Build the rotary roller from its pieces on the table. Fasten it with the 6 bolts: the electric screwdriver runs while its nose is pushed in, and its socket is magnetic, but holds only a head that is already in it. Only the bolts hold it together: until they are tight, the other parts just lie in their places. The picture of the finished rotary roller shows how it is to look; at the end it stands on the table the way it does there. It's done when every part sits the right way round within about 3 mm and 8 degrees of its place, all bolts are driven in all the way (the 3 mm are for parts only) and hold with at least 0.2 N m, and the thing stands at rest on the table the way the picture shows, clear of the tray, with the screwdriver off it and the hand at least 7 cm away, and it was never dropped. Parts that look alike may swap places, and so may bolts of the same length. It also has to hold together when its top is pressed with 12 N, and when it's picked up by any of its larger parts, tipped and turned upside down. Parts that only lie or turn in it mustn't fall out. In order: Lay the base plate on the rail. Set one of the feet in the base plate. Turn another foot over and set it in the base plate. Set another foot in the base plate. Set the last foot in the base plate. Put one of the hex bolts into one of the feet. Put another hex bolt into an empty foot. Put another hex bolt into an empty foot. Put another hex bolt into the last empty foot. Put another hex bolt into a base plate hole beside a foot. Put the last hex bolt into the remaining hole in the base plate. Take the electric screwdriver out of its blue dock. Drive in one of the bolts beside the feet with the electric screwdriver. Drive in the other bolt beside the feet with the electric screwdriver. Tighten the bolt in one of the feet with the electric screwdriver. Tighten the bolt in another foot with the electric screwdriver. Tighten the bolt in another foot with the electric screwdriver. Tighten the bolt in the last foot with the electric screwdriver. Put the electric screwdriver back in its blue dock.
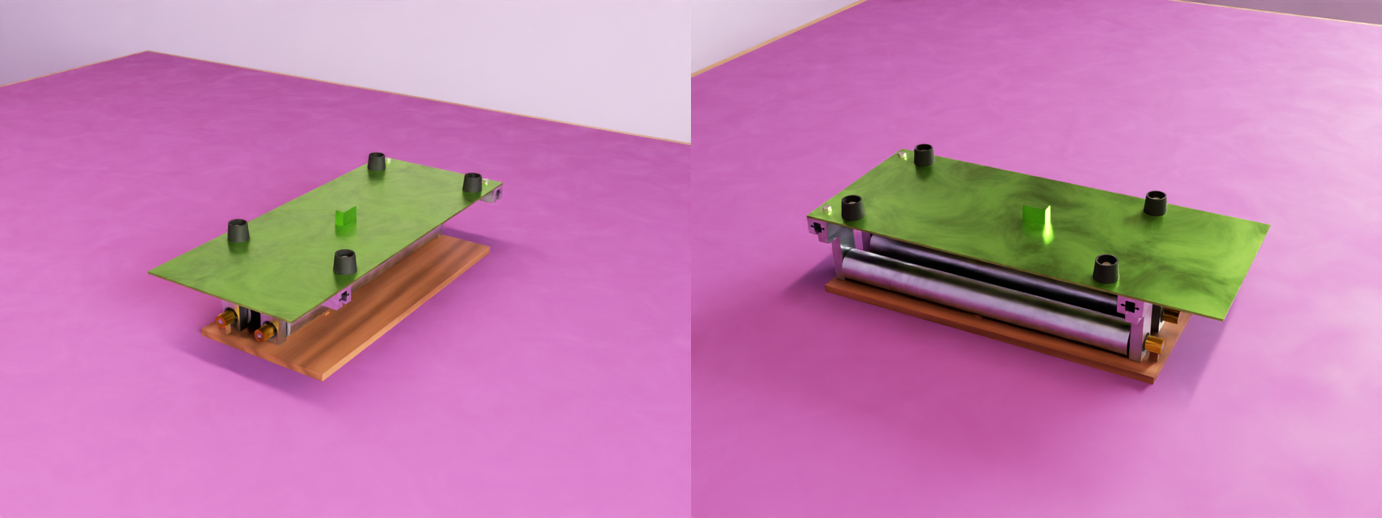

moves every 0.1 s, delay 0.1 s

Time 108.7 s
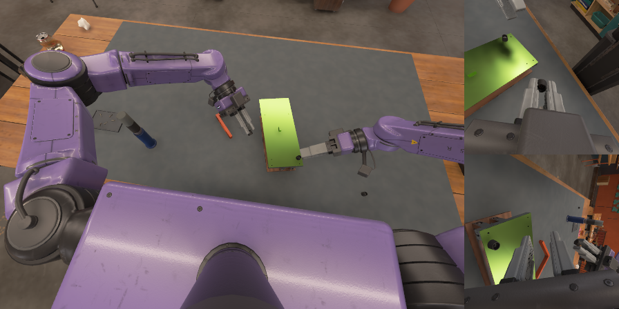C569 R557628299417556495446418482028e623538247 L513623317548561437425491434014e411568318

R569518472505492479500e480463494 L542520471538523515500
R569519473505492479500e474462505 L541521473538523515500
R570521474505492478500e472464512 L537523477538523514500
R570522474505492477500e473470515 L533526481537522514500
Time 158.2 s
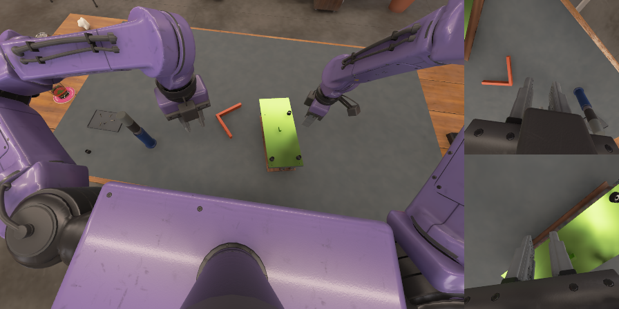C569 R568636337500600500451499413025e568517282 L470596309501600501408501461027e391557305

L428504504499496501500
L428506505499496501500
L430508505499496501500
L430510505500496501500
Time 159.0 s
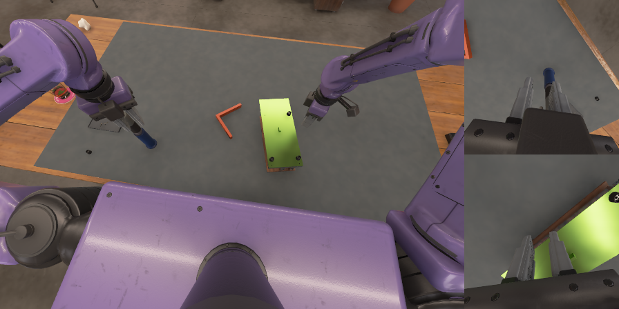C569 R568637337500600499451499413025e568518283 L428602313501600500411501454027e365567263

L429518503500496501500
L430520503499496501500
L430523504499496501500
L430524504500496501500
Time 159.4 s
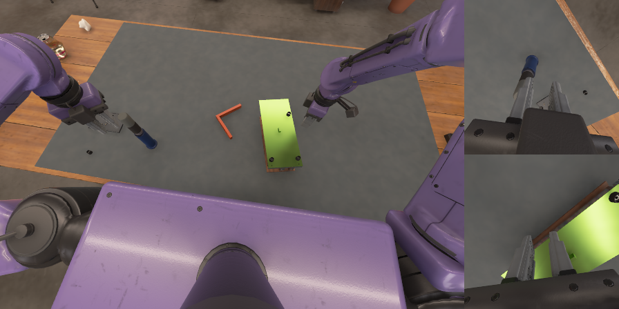C569 R568638337500600500451500413025e568518284 L407608314501600500413501450027e365571245

L431526504500495501500
L432528504500495501500
L432530504500495501500
L433533505500495501500
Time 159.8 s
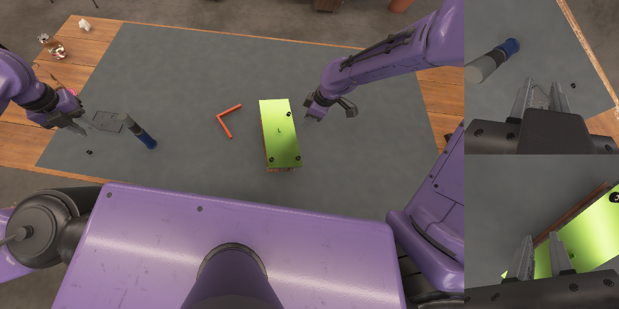C569 R568638337500600500451500413025e568518283 L386615316502600500416501446027e366574236

L434535504500496501500
L437539503500495501500
L440544503500495501500
L445549503500495501500
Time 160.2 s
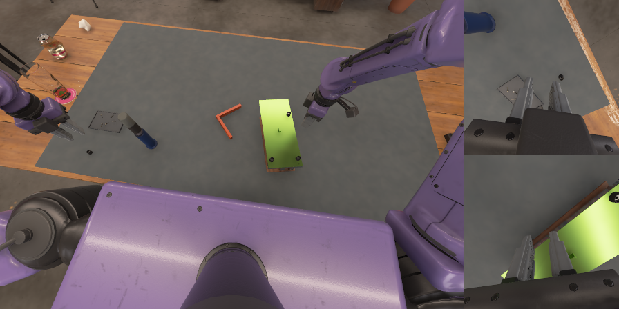C569 R568638337500600500451500413025e568518283 L367626318502600500419501442027e367578234

L450554504500495502500
L457558503500495502500
L466561502500494502500
L475559500501495501500
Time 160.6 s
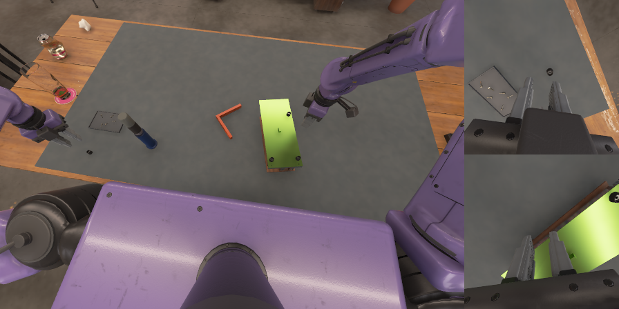C569 R568638337500600500451500413025e568518283 L352642319501600499422501437027e367580237

L482554499501496501500
L488544499
L493531499
R500500500 L496519499
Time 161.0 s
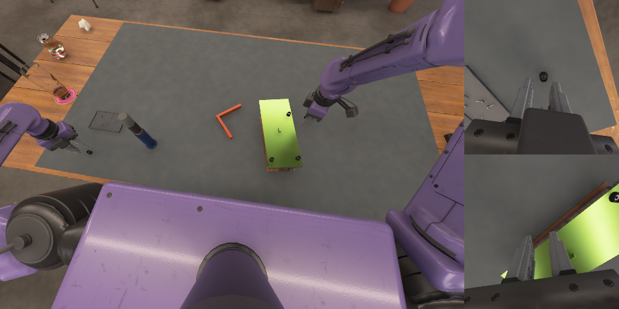C569 R568638337500600500451500413025e568518283 L347658320501600500425501434027e366582241

hold
hold
hold
hold
hold
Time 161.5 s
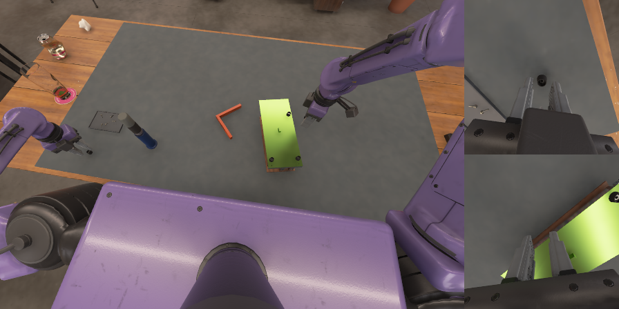C569 R568638337500600500451500413025e568518283 L346661319501600500425501434027e366582242

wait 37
L500501500
L500504500
L500509500
L500512500
L500513500
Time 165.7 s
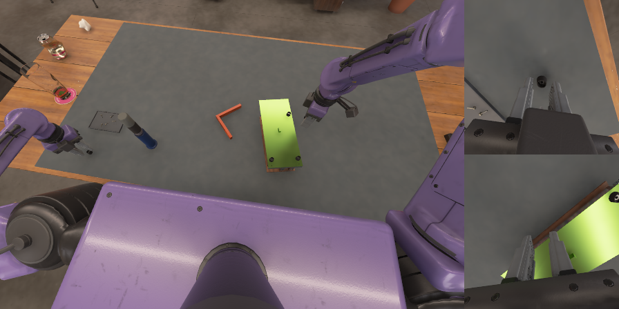C569 R568638337500600500451500413025e568518283 L346663320501600500425500434027e366582242

L500511500
L500508500
L500505500
hold
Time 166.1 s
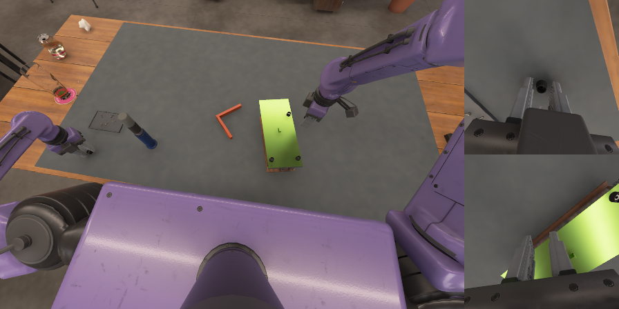C569 R568638337500600500451500413025e568518283 L346666319501600500425500434027e366582243

hold
hold
L500500500500499500473
hold
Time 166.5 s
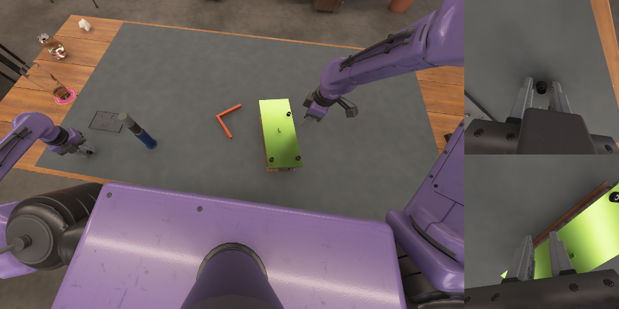C569 R568638337500600500451500413025e568518283 L346667319501600500425500434024e366582244

hold
L500500500500500500500
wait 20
L500499500
L500494500
L500488500
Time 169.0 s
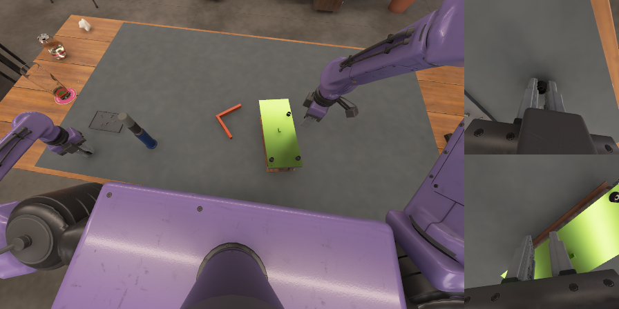C569 R568638337500600500451500413025e568518283 L346667319501600500425501433015e366582244

L500476500
L500467500
L500465499
L500469499
